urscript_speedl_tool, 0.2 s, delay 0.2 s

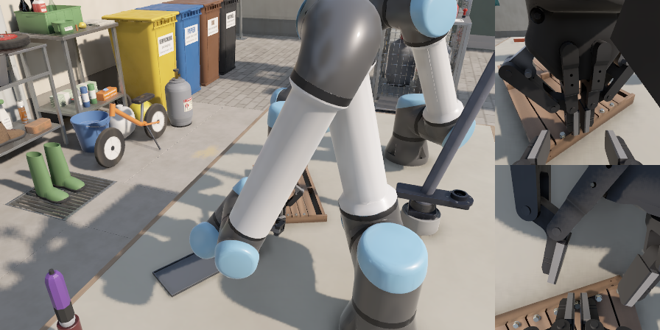R 78 643 953, -1 100 -1, -96 -1 28, 5. L 50 643 915, 52 34 78, 83 0 -56, 54. Camera 1454, -1 47 88, 100 2 0

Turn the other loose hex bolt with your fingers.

speedl(in_tool([0.000, 0.000, 0.000, 0.00, 0.00, 0.00]), a=5) # right
rq_move(255) # right
speedl(in_tool([0.000, 0.000, 0.000, 0.00, 0.00, 0.00]), a=5) # left
rq_move(92) # left
